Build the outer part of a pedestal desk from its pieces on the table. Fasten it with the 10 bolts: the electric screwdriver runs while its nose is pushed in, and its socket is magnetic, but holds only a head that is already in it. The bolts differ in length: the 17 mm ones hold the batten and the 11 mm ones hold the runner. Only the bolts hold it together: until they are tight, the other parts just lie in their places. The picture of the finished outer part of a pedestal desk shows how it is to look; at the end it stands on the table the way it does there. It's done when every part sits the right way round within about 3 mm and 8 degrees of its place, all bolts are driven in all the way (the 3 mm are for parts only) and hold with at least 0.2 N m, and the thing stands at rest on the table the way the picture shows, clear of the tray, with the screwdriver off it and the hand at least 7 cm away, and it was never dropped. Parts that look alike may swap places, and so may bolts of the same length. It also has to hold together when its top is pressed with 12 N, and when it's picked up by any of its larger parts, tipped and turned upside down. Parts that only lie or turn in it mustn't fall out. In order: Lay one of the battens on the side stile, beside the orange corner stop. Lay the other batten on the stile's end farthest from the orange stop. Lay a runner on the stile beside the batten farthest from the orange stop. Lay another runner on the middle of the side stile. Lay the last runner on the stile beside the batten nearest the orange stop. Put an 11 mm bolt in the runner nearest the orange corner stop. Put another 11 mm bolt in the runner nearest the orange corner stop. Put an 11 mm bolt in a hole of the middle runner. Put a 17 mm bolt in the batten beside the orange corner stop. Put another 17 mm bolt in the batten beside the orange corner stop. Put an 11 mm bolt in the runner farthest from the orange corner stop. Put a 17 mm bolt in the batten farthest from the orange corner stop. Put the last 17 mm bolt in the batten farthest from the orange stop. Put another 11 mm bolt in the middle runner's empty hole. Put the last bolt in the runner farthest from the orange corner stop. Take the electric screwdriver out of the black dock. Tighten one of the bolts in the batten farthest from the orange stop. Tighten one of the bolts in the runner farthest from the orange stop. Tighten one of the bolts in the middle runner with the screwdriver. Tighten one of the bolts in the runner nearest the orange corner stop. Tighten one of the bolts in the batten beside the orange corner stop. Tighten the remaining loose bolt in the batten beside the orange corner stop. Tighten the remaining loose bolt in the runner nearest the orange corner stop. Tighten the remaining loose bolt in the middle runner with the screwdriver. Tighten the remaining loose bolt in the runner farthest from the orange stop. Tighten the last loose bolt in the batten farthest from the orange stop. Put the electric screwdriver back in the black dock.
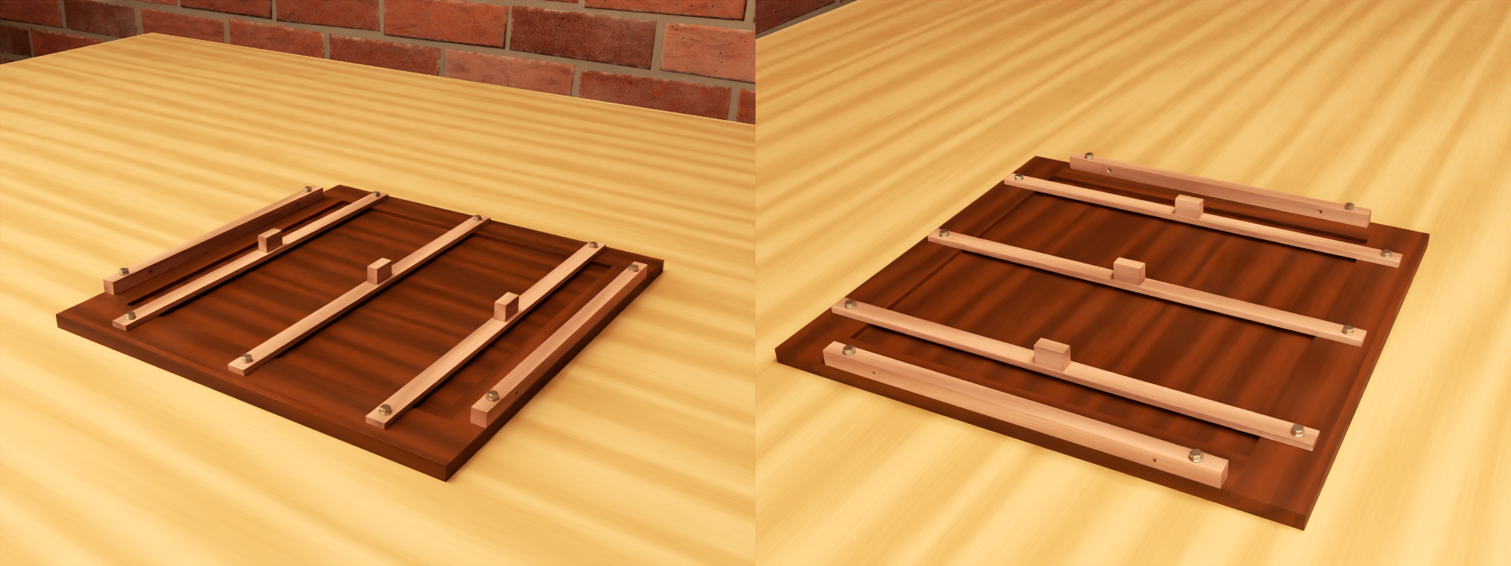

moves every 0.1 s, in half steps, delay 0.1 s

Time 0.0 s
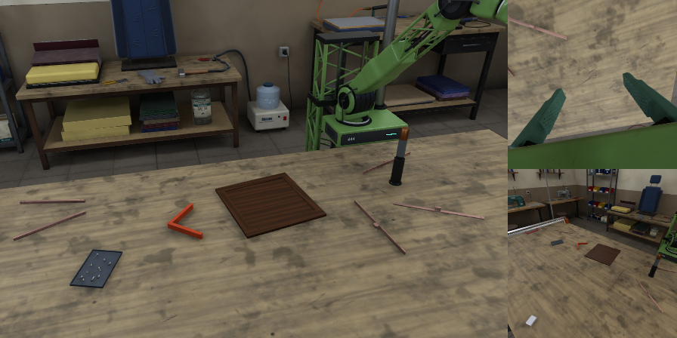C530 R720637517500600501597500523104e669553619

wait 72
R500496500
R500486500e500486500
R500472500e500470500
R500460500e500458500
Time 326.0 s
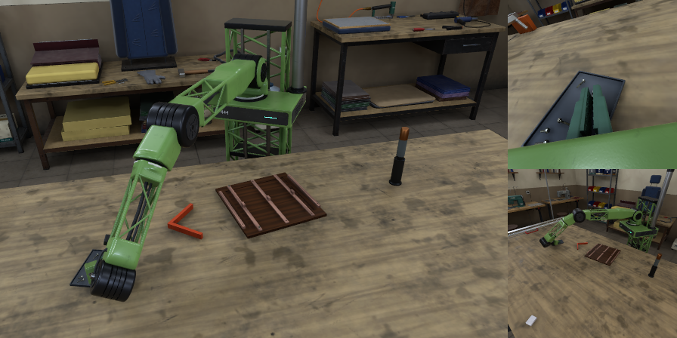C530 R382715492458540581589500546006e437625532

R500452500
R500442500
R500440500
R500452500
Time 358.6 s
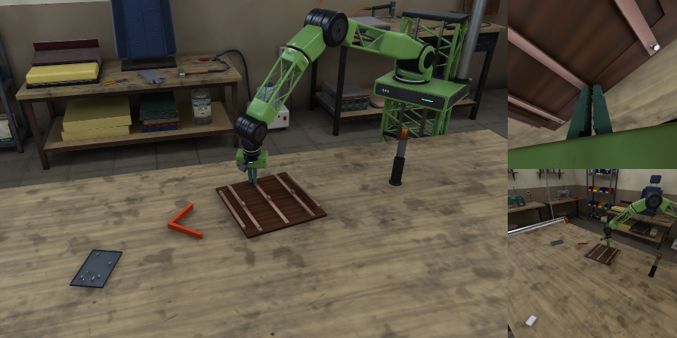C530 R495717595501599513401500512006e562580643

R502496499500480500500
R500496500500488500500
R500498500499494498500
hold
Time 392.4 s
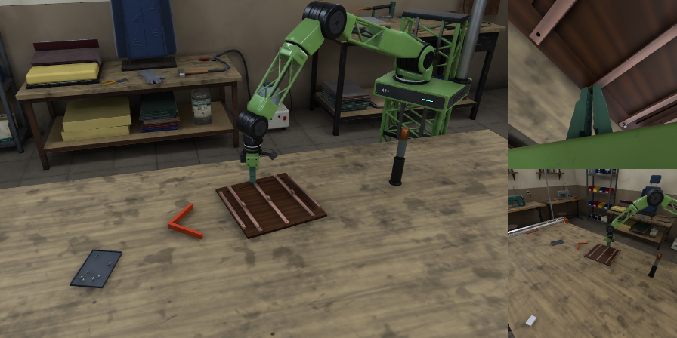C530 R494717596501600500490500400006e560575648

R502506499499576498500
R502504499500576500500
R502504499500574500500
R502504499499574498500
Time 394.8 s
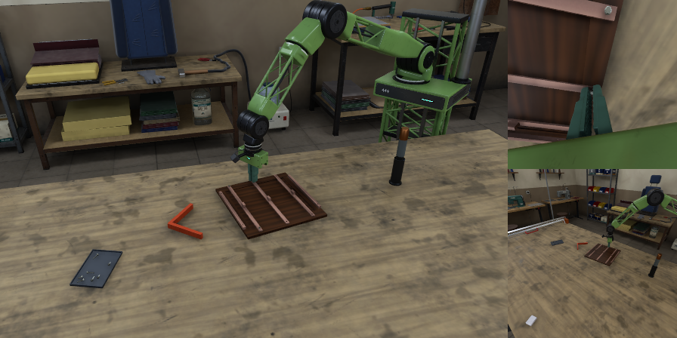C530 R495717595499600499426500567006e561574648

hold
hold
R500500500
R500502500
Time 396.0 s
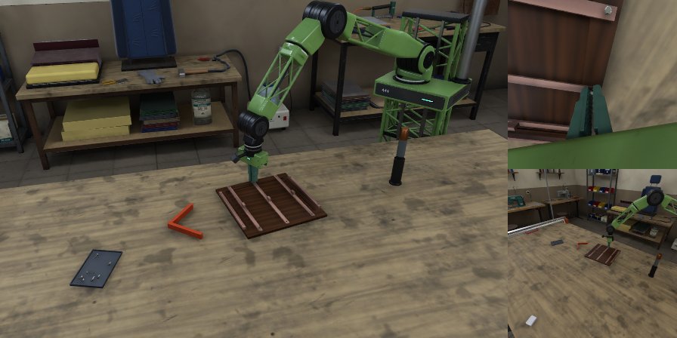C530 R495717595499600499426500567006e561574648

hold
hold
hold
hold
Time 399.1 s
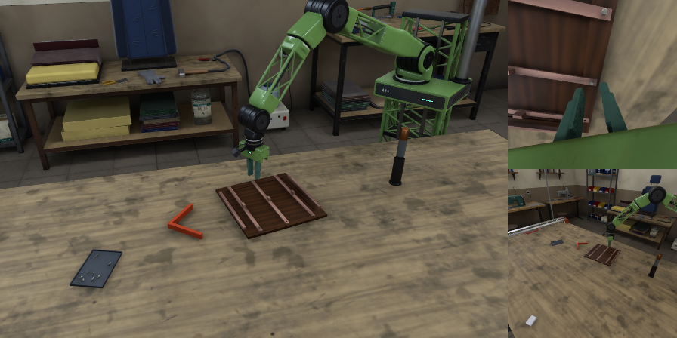C530 R496712596499600499426500567026e562569649

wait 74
R500496500
R500484500
R500470500
R500464500
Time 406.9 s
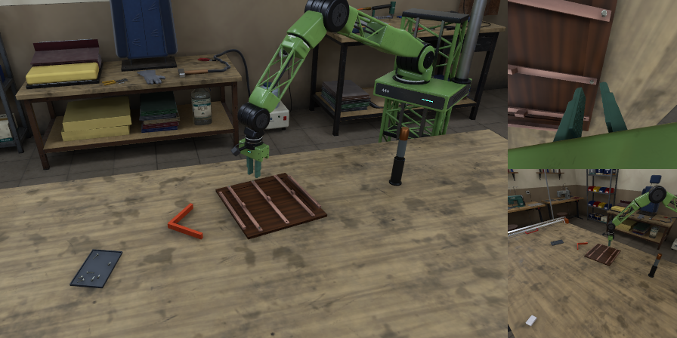C530 R496710596499600499426500567026e562568650

R500470500
R500484500
hold
hold
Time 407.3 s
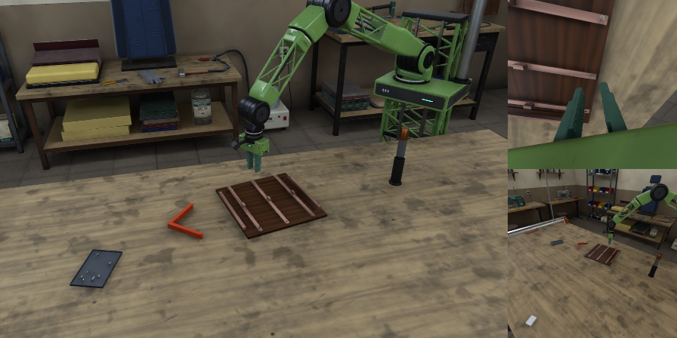C530 R496704596499600499426500567026e564564651

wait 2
B502497500
B509493501
B519488502
B528481503
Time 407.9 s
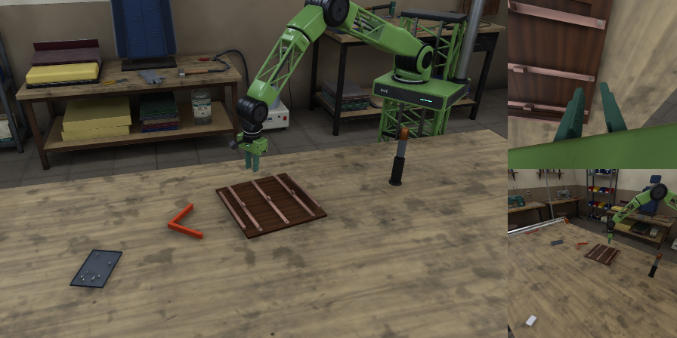C530 R493704595499600499426500567026e562564650

B535475504
R498500501 B541470504
B547466505
B551463505
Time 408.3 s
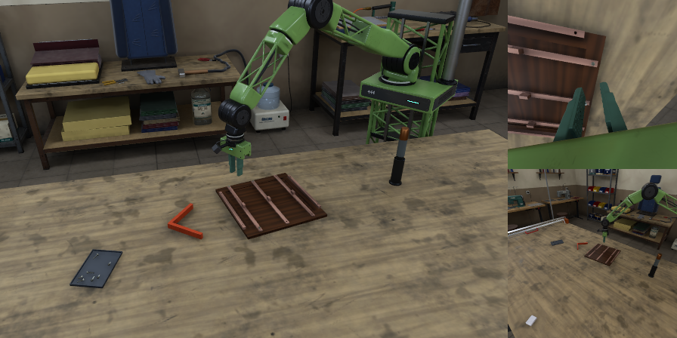C530 R476704589499600499425500566026e547564645

B554461505
B555460506
B555460506
B553461506
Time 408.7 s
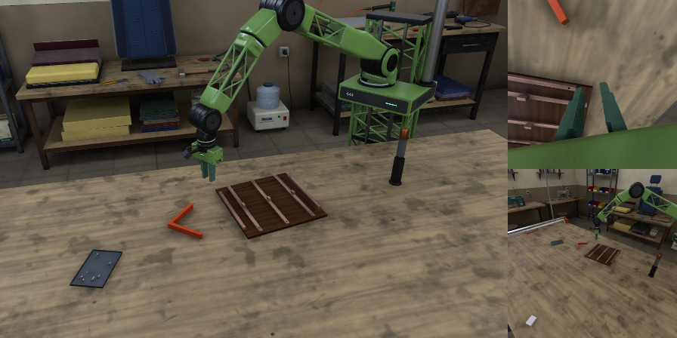C530 R451704578499600499424500565026e521564636

B550462505
B546465505
B541469504
B534474504
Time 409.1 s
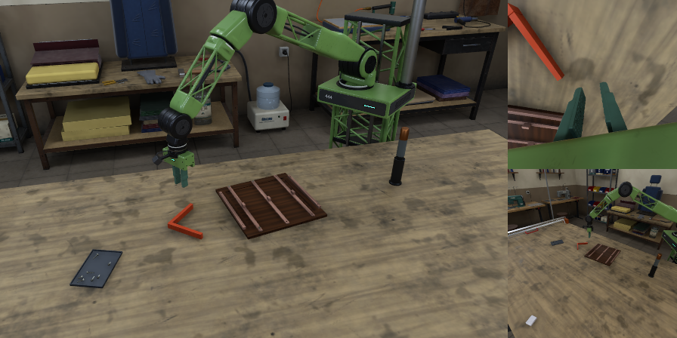C530 R428704569499600499423500564026e496564628

B526480503
B518486502
B509492501
hold
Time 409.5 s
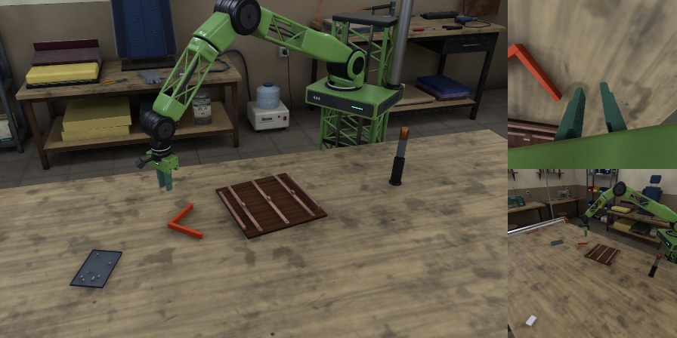C530 R417704565499600499423500563026e483564623

hold
hold
hold
hold
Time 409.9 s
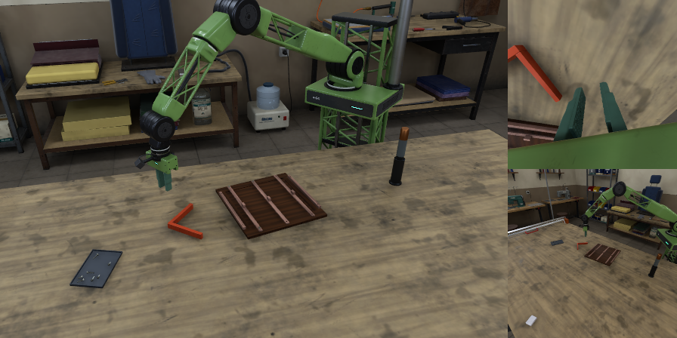C530 R417704565499600499423500563026e482564623

hold
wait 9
R499500498499500498500
R494502487492498497500
R486504469482496495500
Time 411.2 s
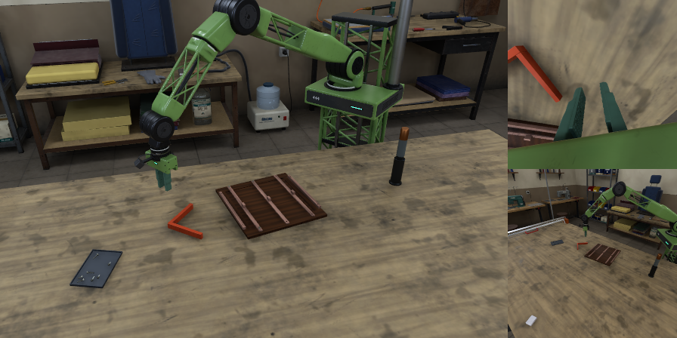C530 R417704564500600498423501563026e482564623

R478504445469492492500
R469504426458490494500
R464504417453490498500
R461502417452490503500
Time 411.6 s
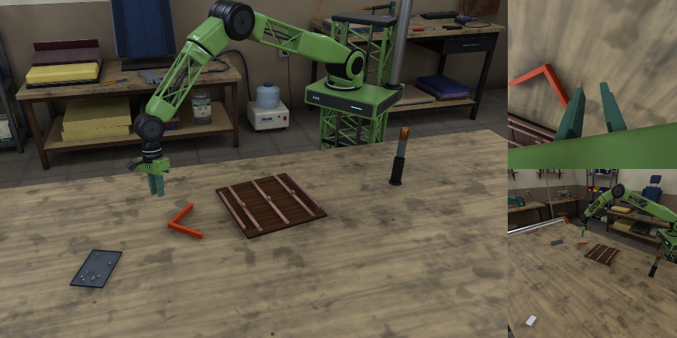C530 R412705552504597475420519556026e478569625

R460500418453492507500
R458500419455496513500
R458496419458498516500
R458498422461498519500
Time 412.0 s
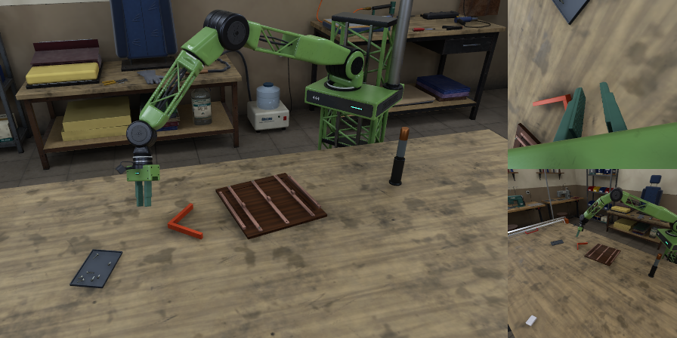C530 R403705535501584446415529544026e473578625

R455498425463500522500
R457500426467504523500
R455500425470506526500
R455500425473508529500
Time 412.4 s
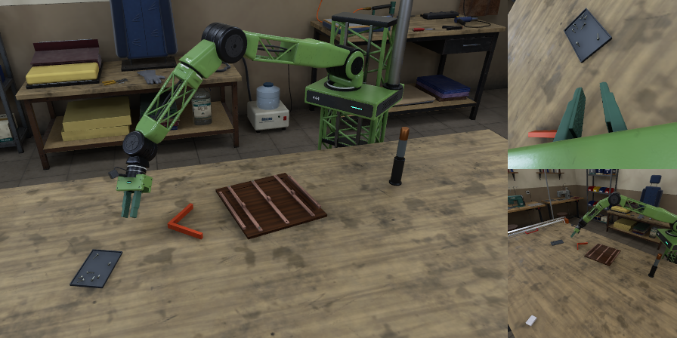C530 R394705519488568427411526538026e471588623

R455500425477510531500
R454498426480512531500
R452502427481514530500
R451506429484516530500
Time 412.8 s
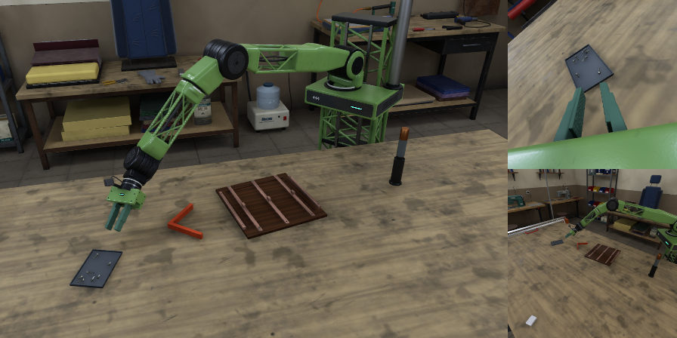C530 R384705503470551419410513541026e472601616

R460512439488514526500
R472518456492510518500
R483518475494506511500
R492518488
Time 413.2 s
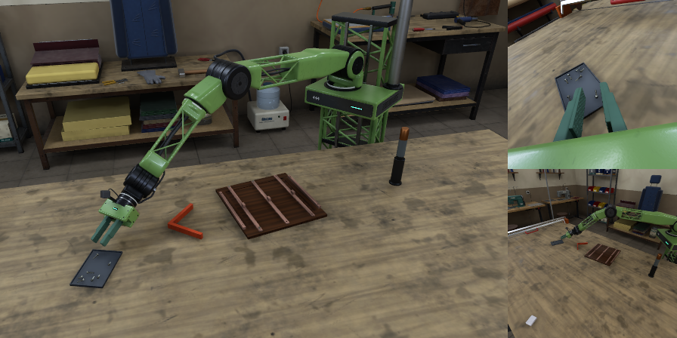C530 R376708492457540419412502548026e474617610

R499510496
R499504498
hold
hold
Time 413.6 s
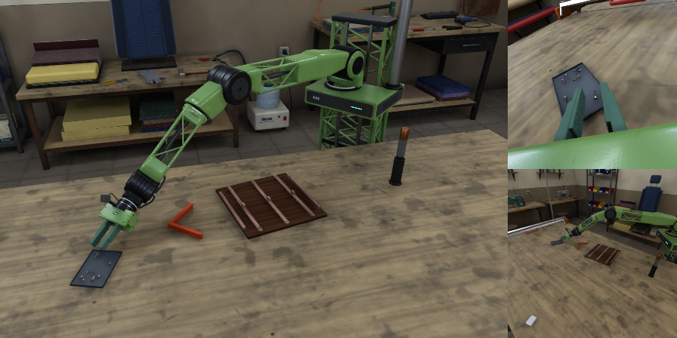C530 R376710492456539419413501549026e474621609

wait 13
R500500500500500500495
R500504497
R498510494500500500488
R495516491500498500500
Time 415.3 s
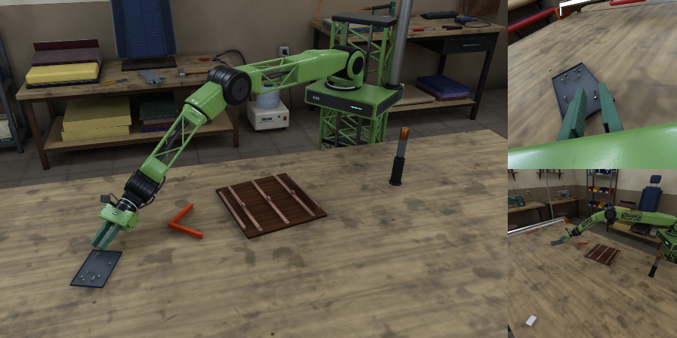C530 R375710491456538419413501549018e474622609

R494520490
R495520494500498500500
R498518494
R499510498
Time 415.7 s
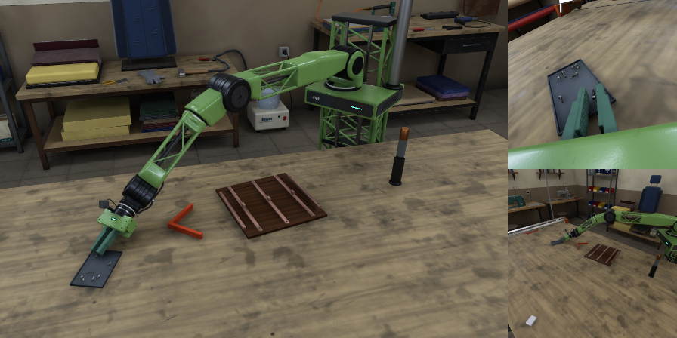C530 R374714490457539419412501547014e474628609

R502510499500500500503
R500502500500500500503
R499504498500500500495
hold
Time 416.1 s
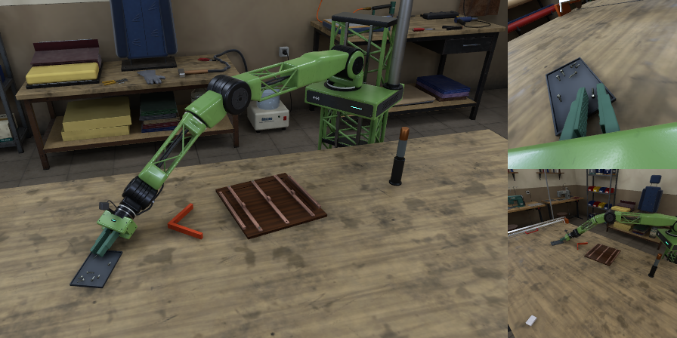C530 R374715489457539419412501547013e474630609

hold
R500504500500500500488
hold
hold
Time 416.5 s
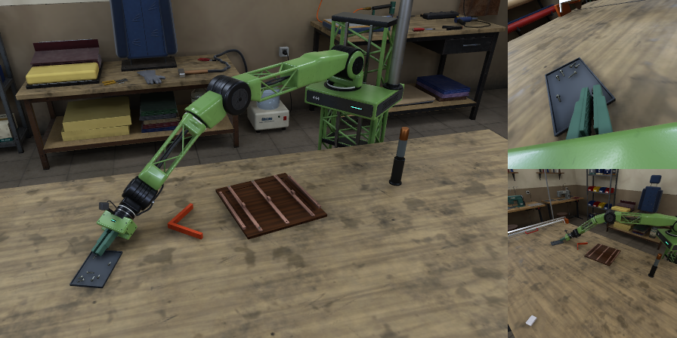C530 R374715489456538418412501547006e474631609

R502502499
hold
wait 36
R500496500
R500486500
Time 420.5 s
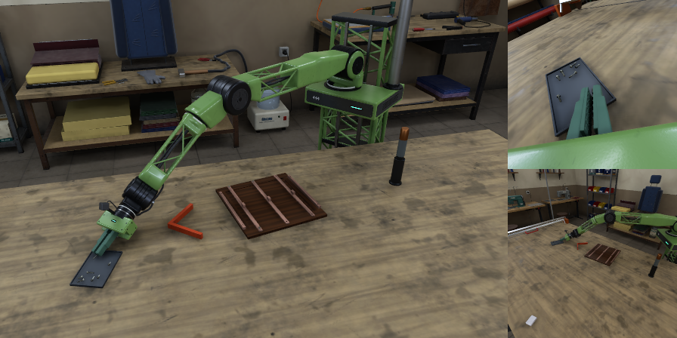C530 R374715489457538418412501547006e474631609

R503470503503496503500
R508458506507494508500
R518462514515486517500
R526472520524478527500
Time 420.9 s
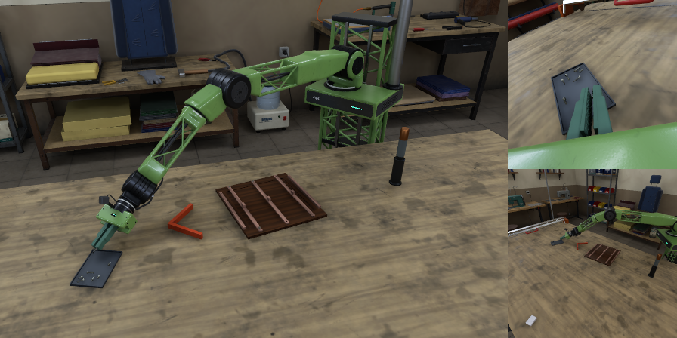C530 R375709490458539418411496544006e474624609

R532486528530470535500
R539494532534464542500
R543498534535458543500
R544502535533456543500
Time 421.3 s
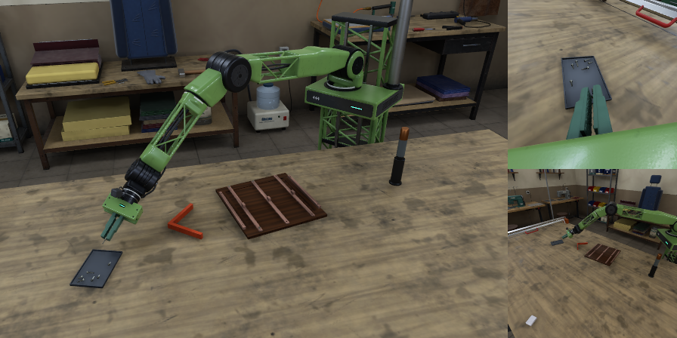C530 R383706496465547419409463519006e474610611

R544502535531456542500
R544502535530454543500
R546500534530452543500
R544500535527452543500
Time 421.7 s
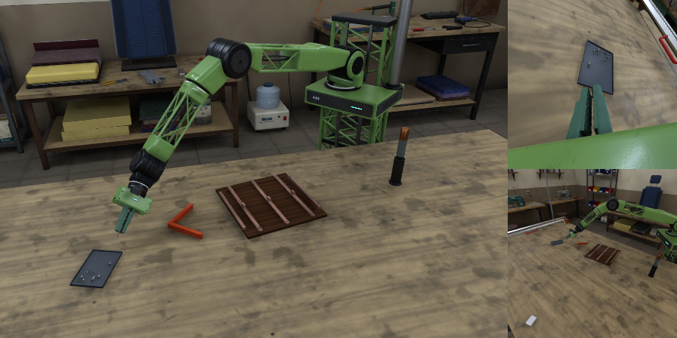C530 R392706504475555420426436479006e474599614

R544500535526450541500
R542500535523448541500
R542500535523448541500
R543502537522448540500
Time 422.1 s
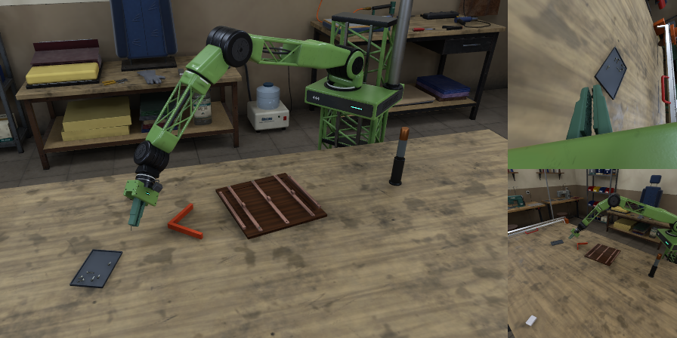C530 R401706511485563424463425446006e475590616

R544500535520446538500
R544502538519444539500
R543500537517444538500
R543498537516444536500
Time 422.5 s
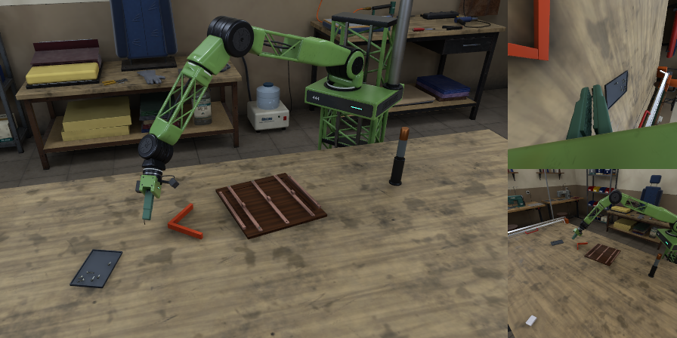C530 R410706519495570429510430430006e477582619

R543502537515442535500
R543498537513440536500
R541500538512440535500
R543500537512440532500
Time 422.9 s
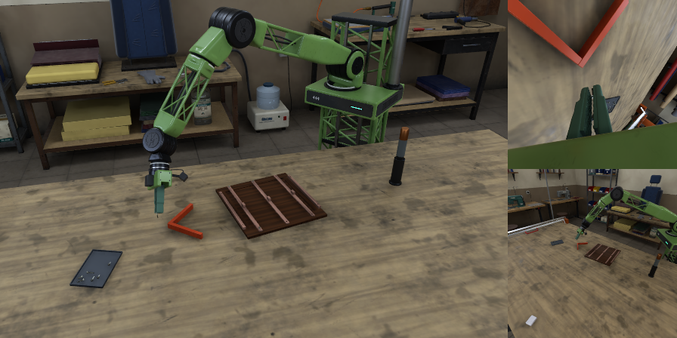C530 R419705527504577436557446438006e478575621

R540498537511438530500
R540498537511438530500
R541500538509438529500
R541498538508436527500
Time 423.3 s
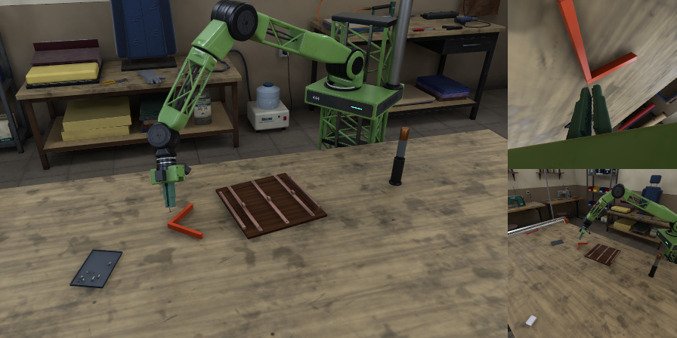C530 R428705534512583446589466468006e480569622

R541498538508436527500
R540498537507436526500
R541498538506436524500
R539498538506434522500
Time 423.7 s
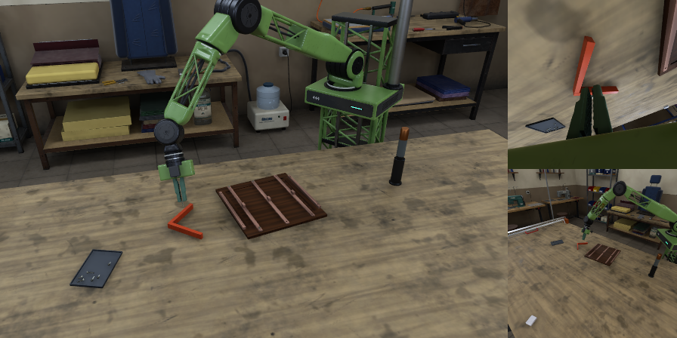C530 R437704542518588457598486512006e483563622

R540500539504434520500
R539500538506434519500
R539496538505432517500
R539496538503432516500
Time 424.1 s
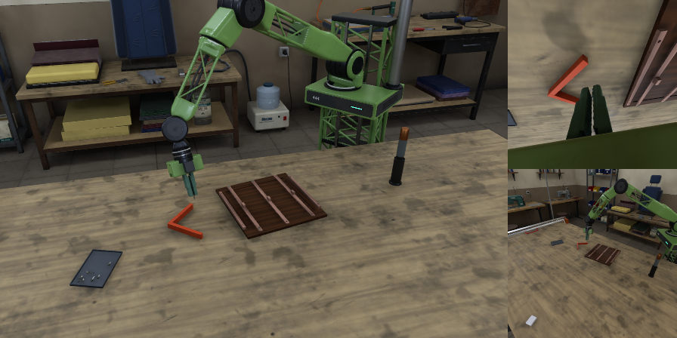C530 R445704551522593470582499557006e486559622

R537498539505432514500
R537498539505434512500
R536498538504432510500
R536496538505432509500
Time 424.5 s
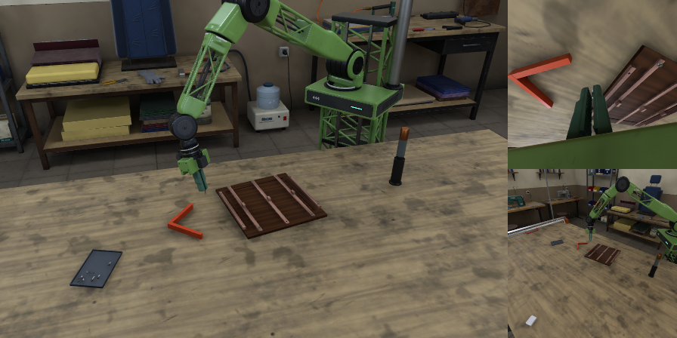C530 R454704559525595484544504590006e490554622

R539496538507432508500
R537496536505432506500
R533498538505434503500
R530502535504438502500
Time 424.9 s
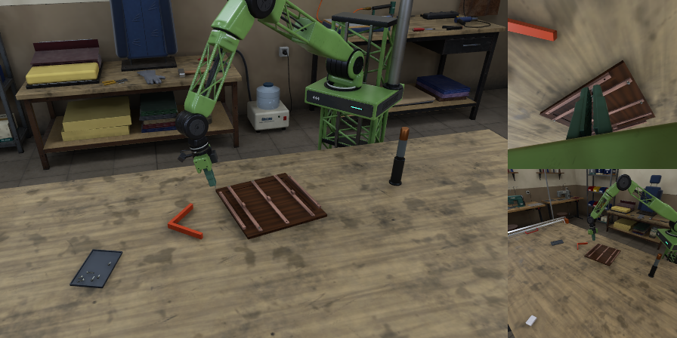C530 R462703567524597499494502600006e495551620

R525510526503450500500
R517516520503464500500
R509518511503480500500
R504516505
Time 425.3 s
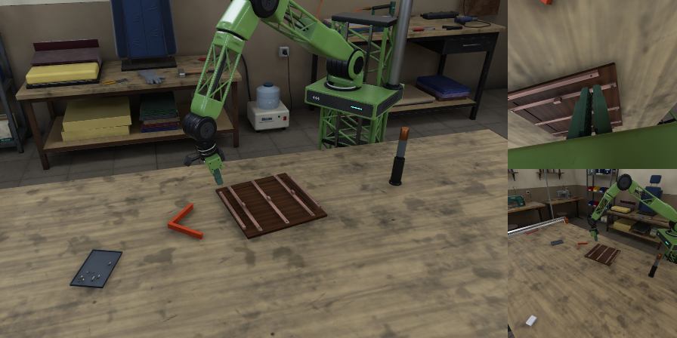C530 R466705573522597509461500592006e498550617

R501510502
hold
R500502500
hold
hold
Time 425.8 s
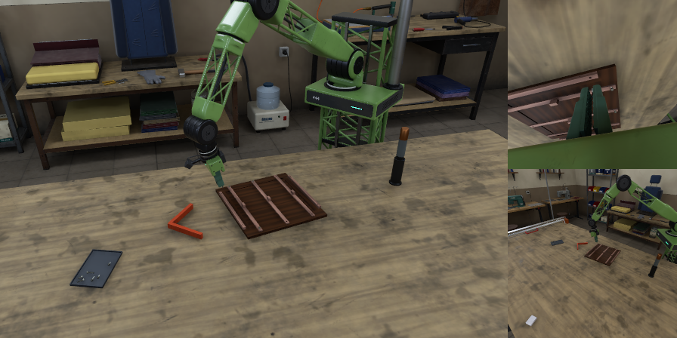C530 R467707573522597510460500592006e498551617

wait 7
R500502500
hold
R499506498
R499508498
R497512497
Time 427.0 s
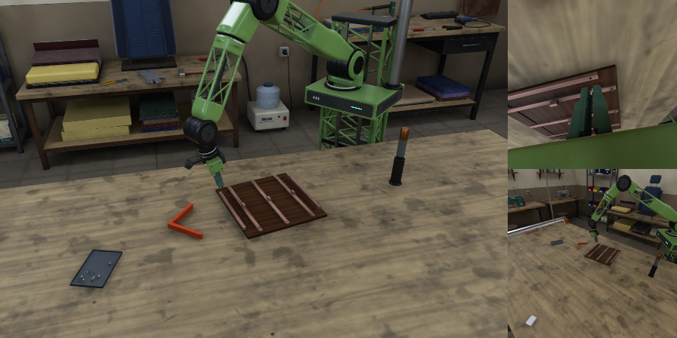C530 R467707573522597510461500592006e497552616

R496510498
R496510498
R497510497
R497512497
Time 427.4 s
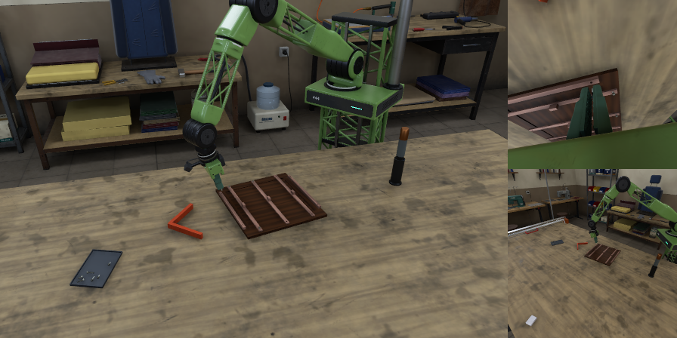C530 R466710573522597510461500592006e497554616

R496512498
R497510500
R500508500500500497500
R500506500
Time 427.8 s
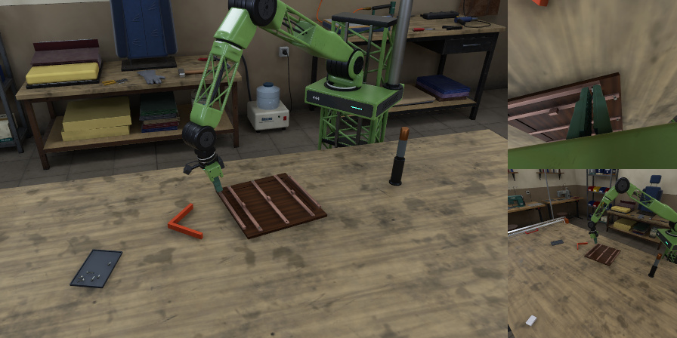C530 R465712572522597510461500592006e496556615

R500506500500500500500
R500506500501500502500
R501506502
R500508500504500502500
